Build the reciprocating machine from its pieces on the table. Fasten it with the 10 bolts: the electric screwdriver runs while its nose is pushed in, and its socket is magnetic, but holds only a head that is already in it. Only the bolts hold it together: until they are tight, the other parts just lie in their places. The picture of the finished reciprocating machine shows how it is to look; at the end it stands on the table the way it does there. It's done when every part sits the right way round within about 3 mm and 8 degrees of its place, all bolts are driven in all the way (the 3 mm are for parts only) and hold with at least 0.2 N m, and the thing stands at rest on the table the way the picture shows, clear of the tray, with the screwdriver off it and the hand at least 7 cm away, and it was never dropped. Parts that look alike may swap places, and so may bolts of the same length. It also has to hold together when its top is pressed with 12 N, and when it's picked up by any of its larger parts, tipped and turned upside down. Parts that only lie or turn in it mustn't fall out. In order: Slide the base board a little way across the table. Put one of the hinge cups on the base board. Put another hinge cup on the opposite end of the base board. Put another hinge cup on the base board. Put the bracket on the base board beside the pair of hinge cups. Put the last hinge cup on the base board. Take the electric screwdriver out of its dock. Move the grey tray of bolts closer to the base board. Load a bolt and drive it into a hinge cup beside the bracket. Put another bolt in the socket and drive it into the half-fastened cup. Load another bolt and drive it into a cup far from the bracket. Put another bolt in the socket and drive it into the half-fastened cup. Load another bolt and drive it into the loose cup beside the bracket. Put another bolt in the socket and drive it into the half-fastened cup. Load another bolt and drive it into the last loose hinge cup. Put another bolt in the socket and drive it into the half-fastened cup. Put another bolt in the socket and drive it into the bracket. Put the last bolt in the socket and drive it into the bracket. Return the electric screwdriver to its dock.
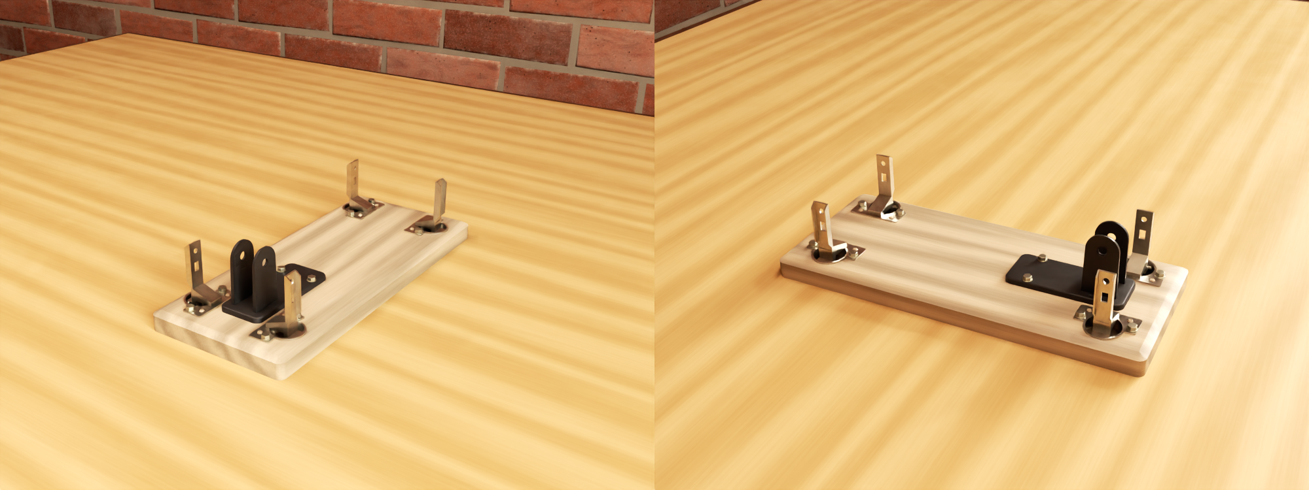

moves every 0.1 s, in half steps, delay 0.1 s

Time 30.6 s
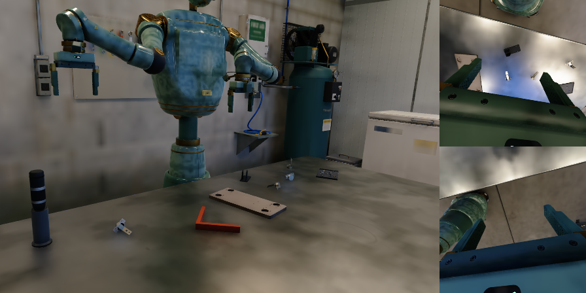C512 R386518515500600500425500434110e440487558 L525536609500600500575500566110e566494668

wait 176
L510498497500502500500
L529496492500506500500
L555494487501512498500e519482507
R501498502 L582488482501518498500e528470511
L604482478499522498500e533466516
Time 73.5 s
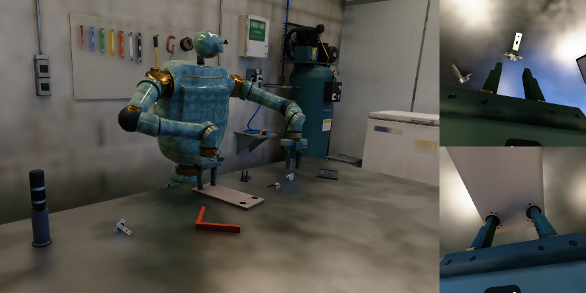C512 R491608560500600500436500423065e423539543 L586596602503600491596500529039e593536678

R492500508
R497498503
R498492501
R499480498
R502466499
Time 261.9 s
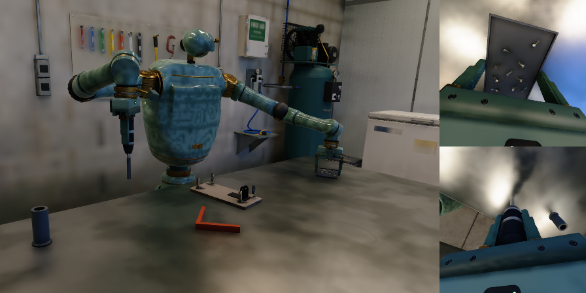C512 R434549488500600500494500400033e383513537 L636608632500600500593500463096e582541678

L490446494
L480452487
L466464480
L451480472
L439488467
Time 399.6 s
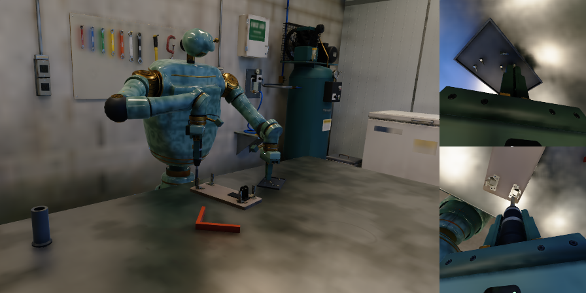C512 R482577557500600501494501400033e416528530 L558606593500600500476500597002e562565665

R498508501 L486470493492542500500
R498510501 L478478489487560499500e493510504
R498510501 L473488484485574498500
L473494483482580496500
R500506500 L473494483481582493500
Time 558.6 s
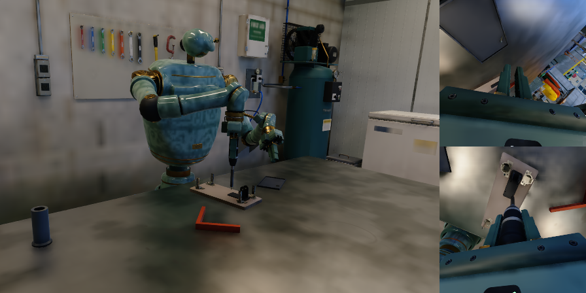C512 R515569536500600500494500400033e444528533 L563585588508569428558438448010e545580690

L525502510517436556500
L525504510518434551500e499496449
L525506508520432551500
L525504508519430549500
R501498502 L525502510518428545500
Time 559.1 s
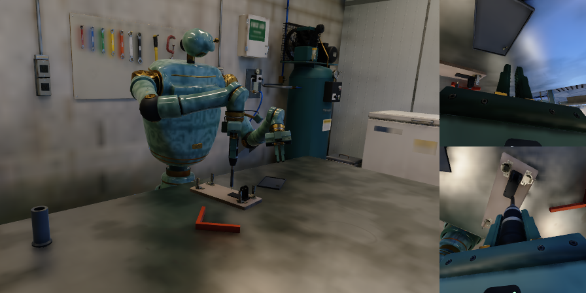C512 R515569536500600500494500400033e444527533 L571586590506585448600492499010e546579674

L526502512519426540500e504488453
L526502512520424536500
L523502508519422532500e520480468
L520502507518420530500e552466494
L511506501519420526500e572454506
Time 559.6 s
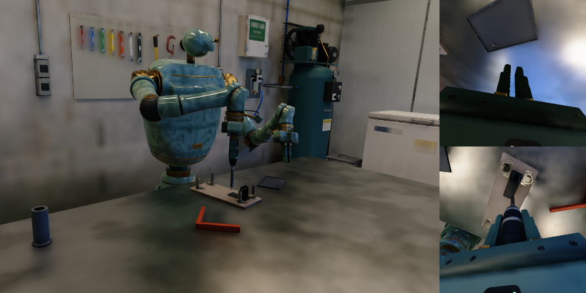C512 R515569536500600500494500400033e444527533 L578587592505595468573519566010e552573665

L499512490521420523500e567448496
L483520474520418520500
L468524459521416517500
L457528454520424513500
L458534458517434508500
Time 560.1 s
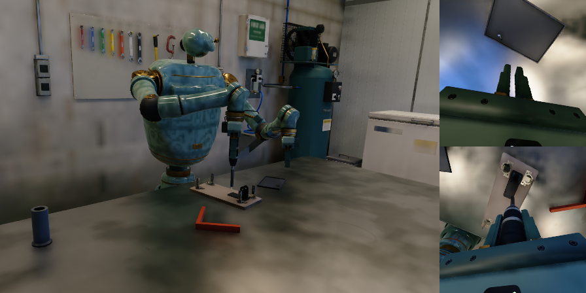C512 R515569536500600500494500400033e444527533 L576592587502599489508511599010e560564659

L465536468511450503500
L475534478507468502500
L486530487502482501500
L494522493
L498512499
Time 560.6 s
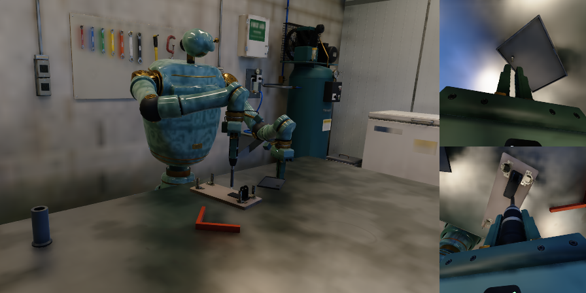C512 R515569536500600500494500400033e444527533 L568601579500600501467499594010e554563648

hold
hold
hold
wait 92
L498500501
R498500501 L496504501
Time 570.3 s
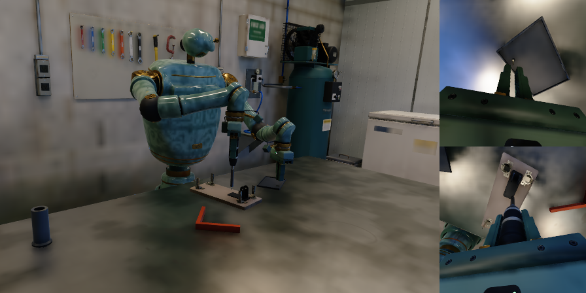C512 R515569536500600500494500400033e444527533 L568603578500600500467500594010e554563648

R498506501 L492506500500502500500
R498512501 L487510497500504500500
R498516501 L484516496500504500500
R498514501 L488518495500504500500
R498508501 L493514496
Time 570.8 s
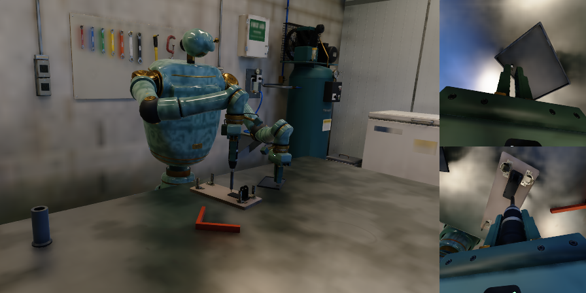C512 R515572536500600501494500400033e444529534 L565606578500600500469500595010e552564648

R498504501 L494512500
R498504501 L496512501
R498504501 L498508501
R498502501 L500504500
R498502501 L501502502
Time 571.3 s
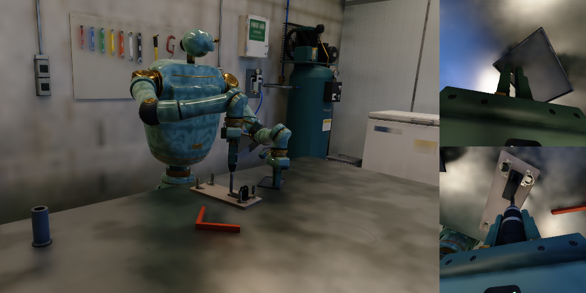C512 R515575536500600500494500400033e443531534 L564609577500600500470500595010e551565648

hold
hold
L499500502500500500497
hold
hold
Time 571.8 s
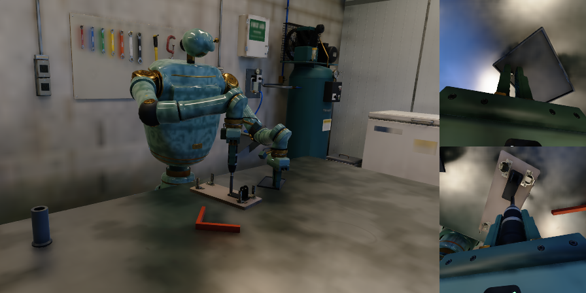C512 R515575536500600500494500400033e443532534 L564610577500600500470500595009e551565648

L500500500500500500497
hold
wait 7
L498498501
L498494501
L492490502
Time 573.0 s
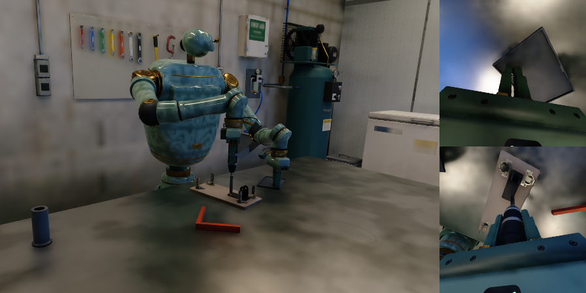C512 R515575536500600500494500400033e443532534 L564610577500600500470500595006e551565648

L483490507
L479498508
L483504507
L489506505
L494506502
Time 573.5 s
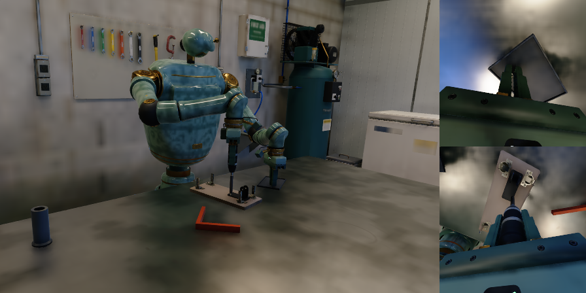C512 R515575536500600500494500400033e443531534 L561609578500600500470500595006e550566649

hold
L498500501500500500505
hold
hold
hold
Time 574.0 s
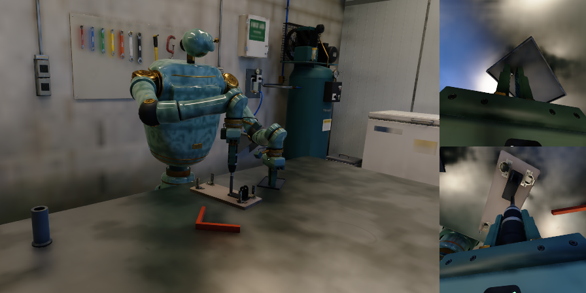C512 R515575536500600500494500400033e443531534 L560610578500600500470500595011e550567649

hold
R498498501 L505500503
L509498504
L516498506
L519498507
L516500506
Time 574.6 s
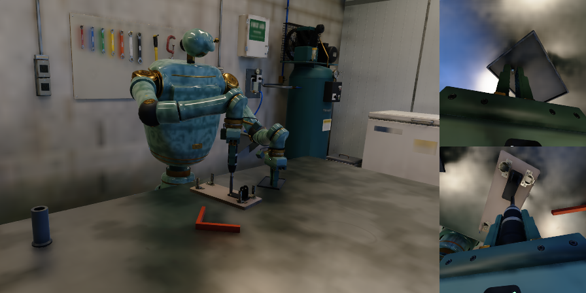C512 R515575536500600500494500400033e443532534 L563610579500600500470500595011e551567650

L509502504
hold
L501502502500500500489
hold
hold
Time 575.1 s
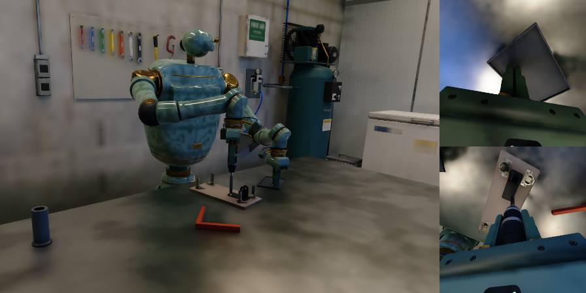C512 R515575536500600500494500400033e443532534 L564610580500600500470500595002e552566650

hold
hold
hold
hold
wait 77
L499498502
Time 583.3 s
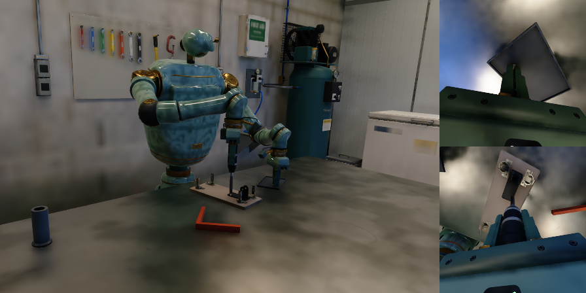C512 R515575536500600500494500400033e443532534 L564610580500600500470500595002e552566650

R501500502 L499490502
R501504502 L498478501500504500500
R499508502 L496468499498512499500
R499508502 L491466498496524499500
R498510501 L484470494491540498500
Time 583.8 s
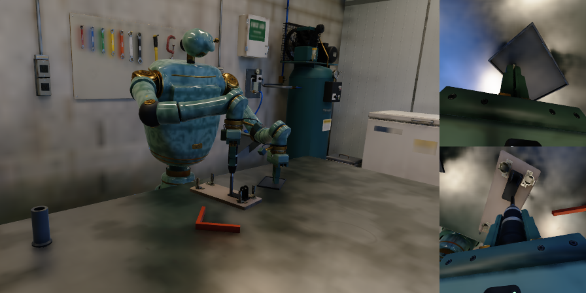C512 R515576536500600500494500400033e443532534 L564605580500600499474501597002e553566650

R498512501 L479478491489556497500
L472488489486572493500
L469494485483580492500
R498508501 L467496486482582488500
L467496486484582486500
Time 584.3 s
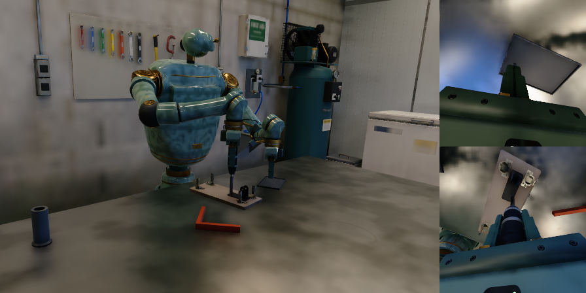C512 R515577536500600500494500400033e443533534 L558600577501599487531512594002e553567654

L467494486483582484500e496512518
L467492486482582480500
L467494486483580476500
R498508501 L467496486485580473500
L467494486484580471500
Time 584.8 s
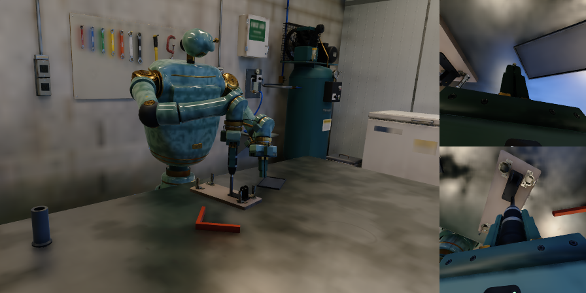C512 R515577536500600500494500400033e443533534 L547599573502595468593510535002e554570659

R499508498 L467494486483578469500
L469494485483576467500
R498508501 L469494485484576463500
L468494488483574461500
L466494488483572459500
